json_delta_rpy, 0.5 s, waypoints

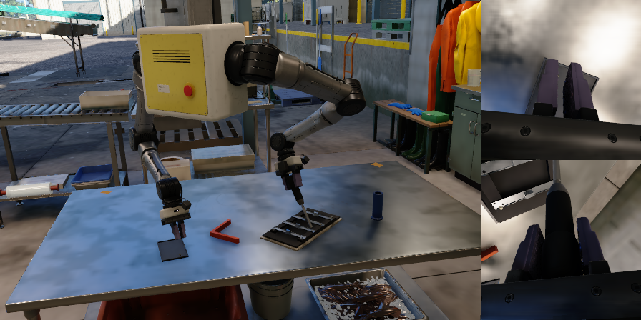R 316 -172 197, -26 -43 -86, 4 -90 43, 34. L -60 71 87, -20 -42 -88, -91 41 1, 10. Base. Camera -1052 -995 819, 75 59 -31, 60 -80 -5

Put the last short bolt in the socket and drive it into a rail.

{"right": {"position": {"x": 0.2, "y": 0.0, "z": 0.7}, "rotation": {"roll": -0.1, "pitch": 0.0, "yaw": 0.0}, "grip": 0.00}, "left": {"position": {"x": 0.0, "y": 0.6, "z": -42.7}}, "base": {"forward": 0.1, "left": -0.1, "turn_left": 0.0}}
